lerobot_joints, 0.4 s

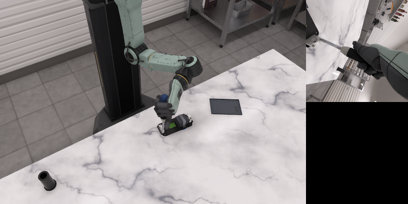R joints -17 -1 115 -75 -95 -13, 464 -136 176, -33 -89 -32, 94 -34 -3, 0, tips 80 114 95, 28 38 83, 6 37 69, -16 38 60. Torso joints 625. Camera 1016 -461 996, -55 34 -76, 53 85 0
{"j1.pos": -16.7, "j2.pos": -1.2, "j3.pos": 114.8, "j4.pos": -74.6, "j5.pos": -94.8, "j6.pos": -13.2, "grip.pos": 0, "thumb_x.pos": 79.8, "thumb_y.pos": 114.0, "thumb_z.pos": 95.0, "index_x.pos": 28.4, "index_y.pos": 38.1, "index_z.pos": 83.1, "middle_x.pos": 6.4, "middle_y.pos": 37.4, "middle_z.pos": 69.4, "ring_x.pos": -15.6, "ring_y.pos": 37.6, "ring_z.pos": 60.3, "t1.pos": 624.7}

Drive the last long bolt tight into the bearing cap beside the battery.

{"j1.pos": -16.6, "j2.pos": -1.0, "j3.pos": 115.1, "j4.pos": -74.3, "j5.pos": -95.0, "j6.pos": -13.5, "grip.pos": 0, "thumb_x.pos": 79.0, "thumb_y.pos": 114.0, "thumb_z.pos": 95.8, "index_x.pos": 28.7, "index_y.pos": 38.2, "index_z.pos": 78.2, "middle_x.pos": 6.4, "middle_y.pos": 40.4, "middle_z.pos": 69.0, "ring_x.pos": -15.6, "ring_y.pos": 40.5, "ring_z.pos": 58.4, "t1.pos": 624.8}
